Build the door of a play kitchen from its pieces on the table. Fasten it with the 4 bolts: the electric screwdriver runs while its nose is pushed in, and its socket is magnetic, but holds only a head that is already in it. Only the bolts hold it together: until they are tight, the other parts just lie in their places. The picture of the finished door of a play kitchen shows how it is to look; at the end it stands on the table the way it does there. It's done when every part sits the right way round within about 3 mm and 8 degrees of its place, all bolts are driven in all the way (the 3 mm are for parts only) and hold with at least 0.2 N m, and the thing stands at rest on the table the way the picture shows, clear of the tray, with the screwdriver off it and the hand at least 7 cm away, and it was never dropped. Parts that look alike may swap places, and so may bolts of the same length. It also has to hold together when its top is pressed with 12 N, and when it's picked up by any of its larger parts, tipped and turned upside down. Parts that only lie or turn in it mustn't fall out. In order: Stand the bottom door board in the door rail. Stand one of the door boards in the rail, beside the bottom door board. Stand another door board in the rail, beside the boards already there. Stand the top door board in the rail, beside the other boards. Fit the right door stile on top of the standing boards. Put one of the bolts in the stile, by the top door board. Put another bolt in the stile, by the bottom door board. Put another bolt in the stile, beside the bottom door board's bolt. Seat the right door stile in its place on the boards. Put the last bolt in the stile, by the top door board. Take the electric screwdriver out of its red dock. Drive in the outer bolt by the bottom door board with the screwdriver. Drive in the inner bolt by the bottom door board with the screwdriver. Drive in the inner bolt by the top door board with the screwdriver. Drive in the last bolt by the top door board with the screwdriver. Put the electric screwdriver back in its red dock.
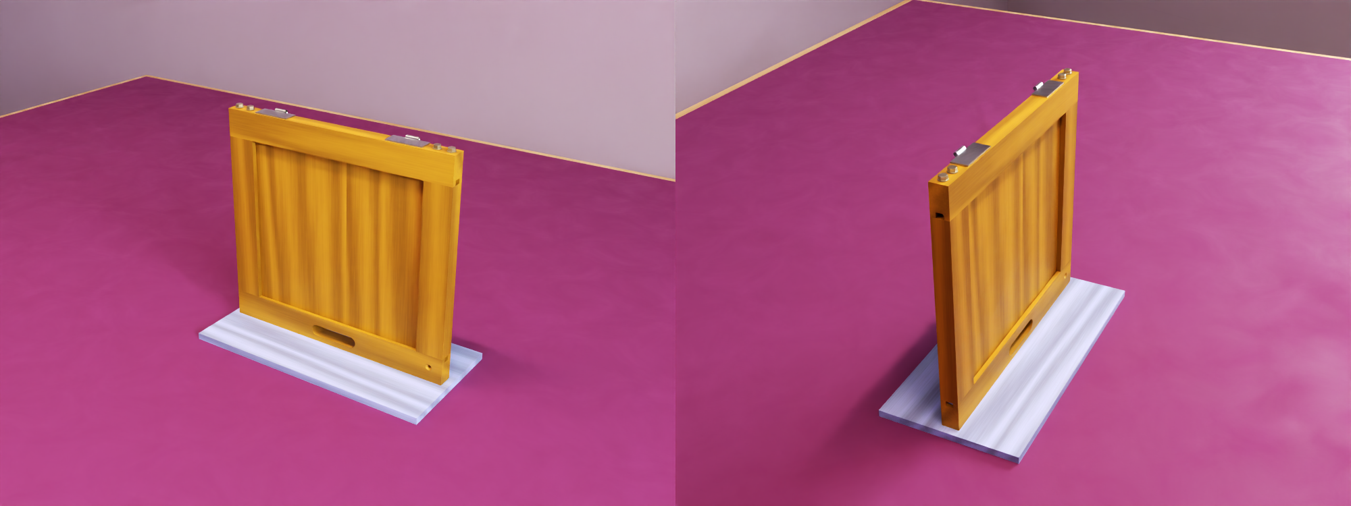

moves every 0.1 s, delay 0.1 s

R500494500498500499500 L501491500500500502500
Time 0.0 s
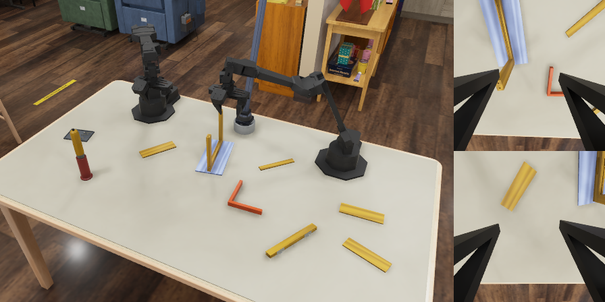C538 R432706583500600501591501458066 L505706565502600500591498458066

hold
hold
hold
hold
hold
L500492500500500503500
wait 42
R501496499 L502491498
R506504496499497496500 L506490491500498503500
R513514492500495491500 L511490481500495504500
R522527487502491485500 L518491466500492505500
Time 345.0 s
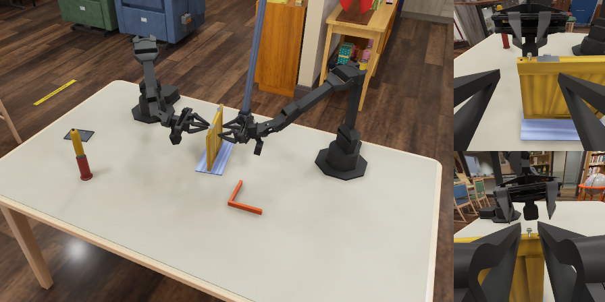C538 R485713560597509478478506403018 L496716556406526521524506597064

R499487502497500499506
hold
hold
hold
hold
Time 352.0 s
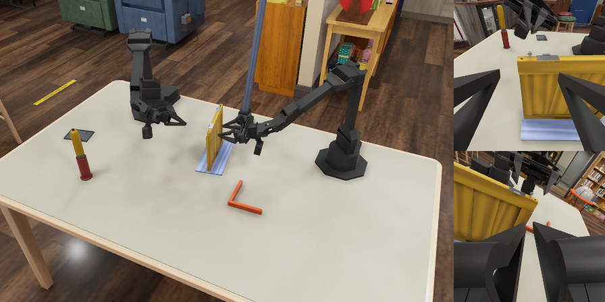C538 R461716566592528472487453413008 L496716556406526521524506597064

R450517517467492527500
R450519517468490528500
R448519517469488528500
R446519517470487529500
R445518519471486529500
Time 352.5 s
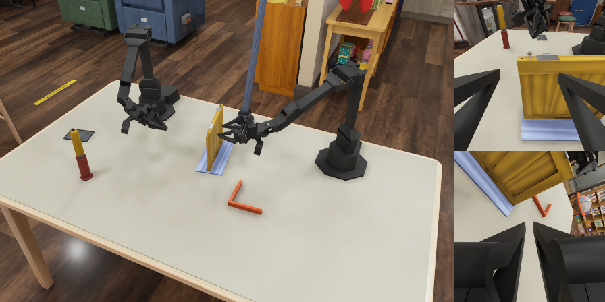C538 R438728573580550467528420447008 L496716556406526521524506597064

R445518522473484530500
R446518523475482530500
R447520524476481531500
R447519524478479531500
R447518525479477531500
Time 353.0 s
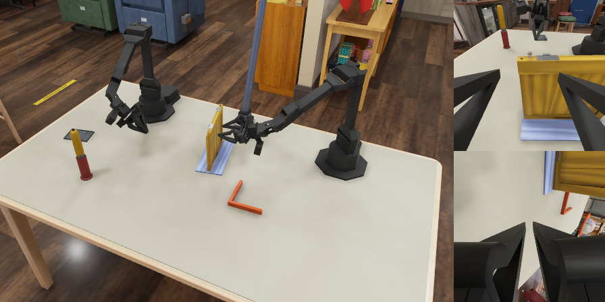C538 R416738582564569465570430489008 L496716556406526521524506597064

R446516526482476530500
R444515526483474530500
R442514524486473529500
R440513523487471529500
R440512524490470528500
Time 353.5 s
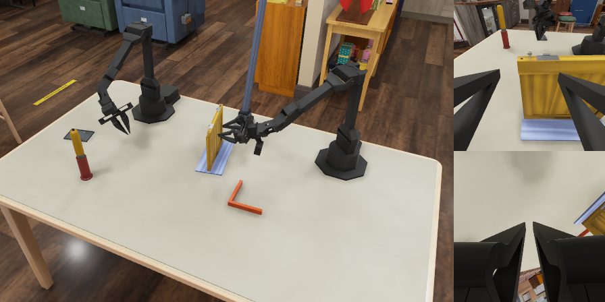C538 R394747593545584469587466534008 L496716556406526521524506597064

R438511525492469528500
R438511526494468527500
R439511526496467526500
R439508527498465524500
R439505527500464523500
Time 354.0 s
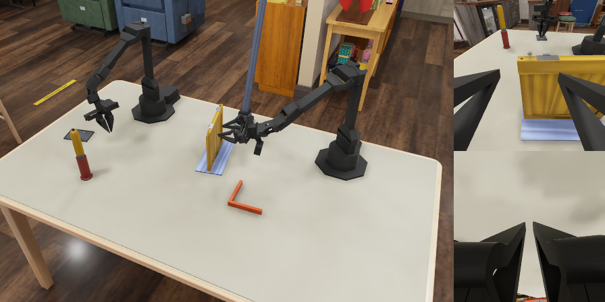C538 R371753605525594479566499575008 L496716556406526521524506597064

R440502528502464521500
R442501529504463520500
R442500530506463518500
R443502530508464516500
R453512525507471512500
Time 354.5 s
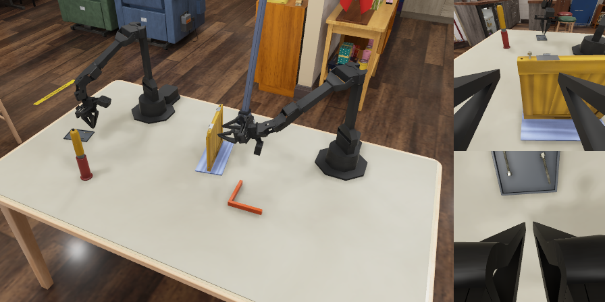C538 R351755616509599493520505598008 L496716556406526521524506597064

R466523519506480508500
R480526510503489505500
R489522504
R496514502
hold
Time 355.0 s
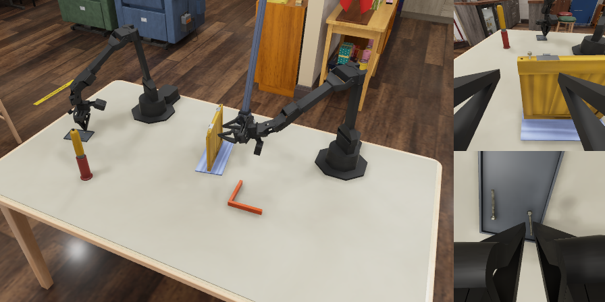C538 R341764623502600501497499600008 L496716556406526521524506597064

R497500499
R497496498499500502500
R496495498
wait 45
R496497497
R496498496
R495499495498500502500
R495500495
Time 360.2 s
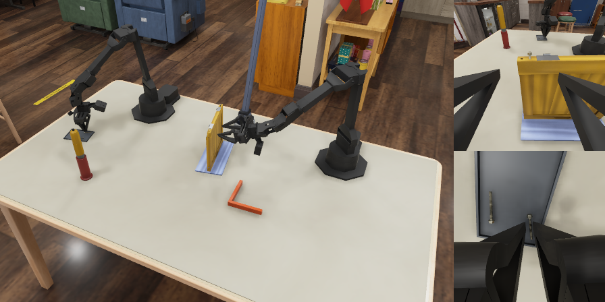C538 R341765623501600501497499600008 L496716556406526521524506597064

R496501496
R497502497499500501500
R498503498500500500500
R500503499
R500503499500500499500
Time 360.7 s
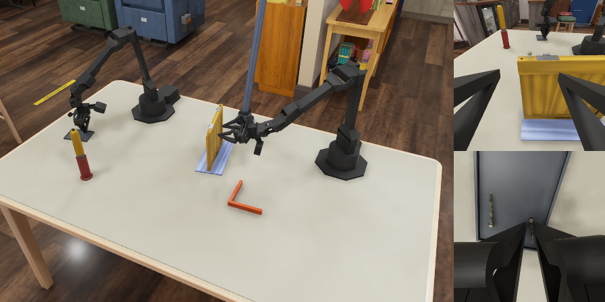C538 R340766622501600500497500600008 L496716556406526521524506597064

R500502499500500499500
hold
R499500499500500500500
R498498498
R497497498500500501500
hold
hold
R497497498499500501500
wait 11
R497497498499500501497
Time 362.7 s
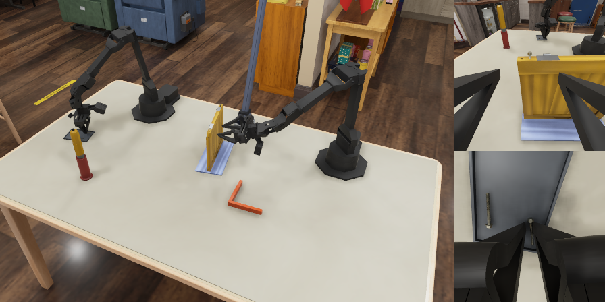C538 R340767622502600501497499600008 L496716556406526521524506597064

hold
hold
R497497499499500501497
hold
hold
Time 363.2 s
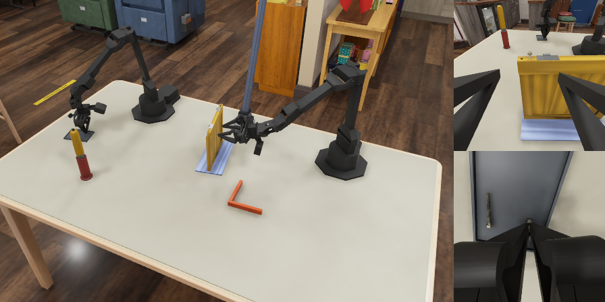C538 R340767622502600501497499600002 L496716556406526521524506597064

R497497499499501501506
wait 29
R497495498
R496485497499500502500
R496472494498501502500
R500460488498505501500
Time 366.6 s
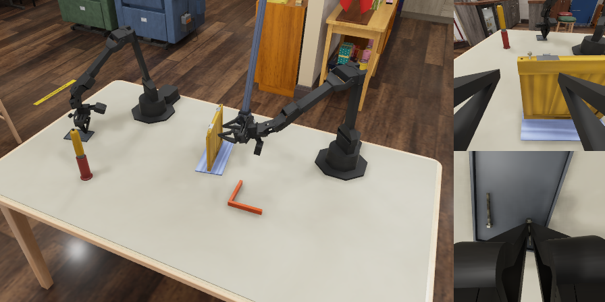C538 R341767622503600501497499600002 L496716556406526521524506597064

R507453479498511500500
R523462469501520495500
R538472461505527491500
R550477456508531489500
R556478455510532489500
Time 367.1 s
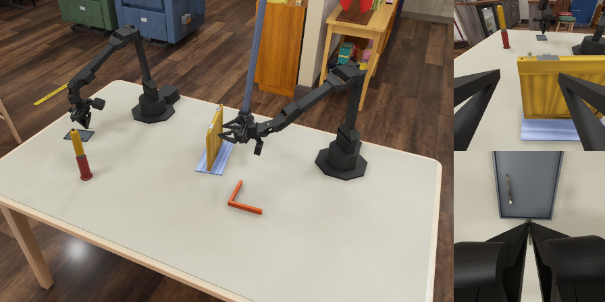C538 R349755614511599504523494597002 L496716556406526521524506597064

R559477457512531490500
R560474460515530491500
R561473465517528492500
R562473470519528493500
R563472474520526495500
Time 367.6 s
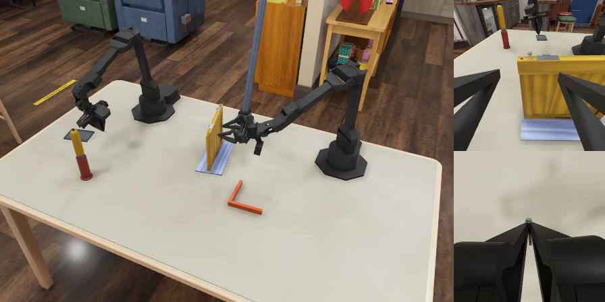C538 R374747598529594516562469572002 L496716556406526521524506597064

R564471476522526497500
R564470476522525498500
R563471475521525498500
R562473473520525498500
R562475471519525497500
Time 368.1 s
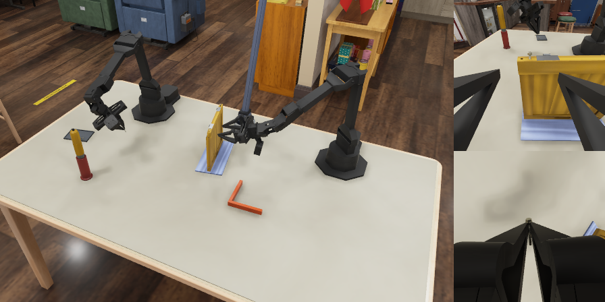C538 R397738590541586531580450532002 L496716556406526521524506597064

R562477468517525496500
R562478466516525494500
R561478464516525492500
R561477462517525491500
R563476463518524490500
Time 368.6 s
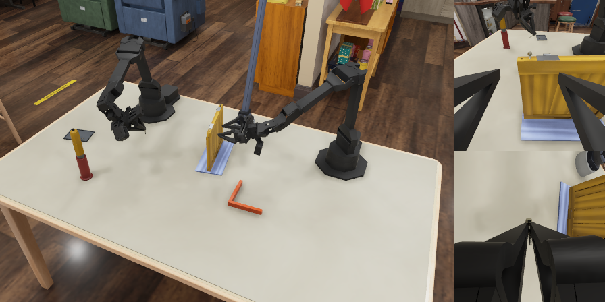C538 R424730577559573535580444479002 L496716556406526521524506597064

R565474466520522489500
R568472470523520488500
R568469472525519488500
R567465475528517488500
R565462478530514488500
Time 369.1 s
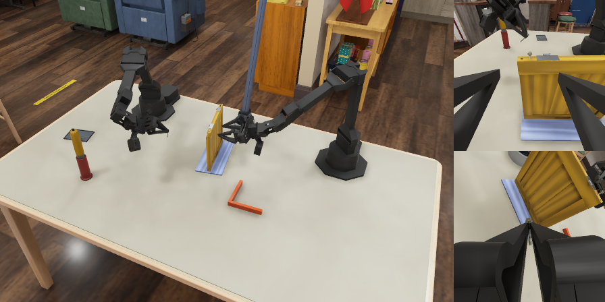C538 R447723565577554534562449440002 L496716556406526521524506597064

R564460484533511487500
R563460489535508487500
R558461494535505488500
R551465498532502490500
R538475499525500491500
